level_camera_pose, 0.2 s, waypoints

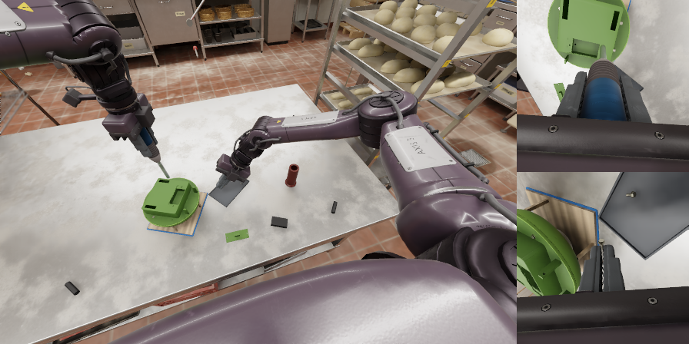R -140 597 387, -58 79 -19, 81 58 -5, 2. L -286 363 355, -1 100 0, 2 0 100, 34. Base. Head -18 53. Camera 675, 0 80 60, 100 0 0
R465649347442579481581558495002 L429591339499600500502500600034 B500500500 E500500

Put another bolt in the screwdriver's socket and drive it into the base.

R463646342431569478563572530000 L439588337500600500482500598000
